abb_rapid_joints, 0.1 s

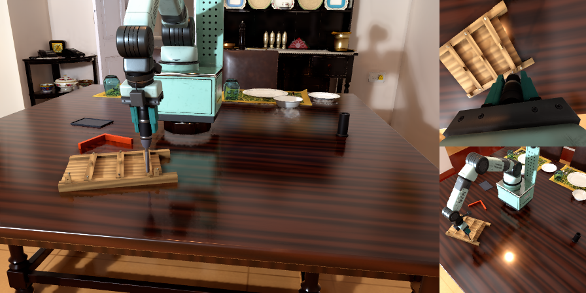R joints -4 54 0 78 1 59 2, 537 6 158, -20 0 -98, -1 100 0, 34. Camera 1436 313 429, -94 -12 -33, -13 99 1
MoveAbsJ [-3.5,53.7,-0.1,78.4,1.1,59.5,2.0], vmax, fine, tool0;
g_MoveTo 33.8;

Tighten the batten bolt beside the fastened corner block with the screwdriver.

MoveAbsJ [-3.4,53.8,0.1,78.4,1.3,59.6,1.9], vmax, fine, tool0;
g_MoveTo 24.2;
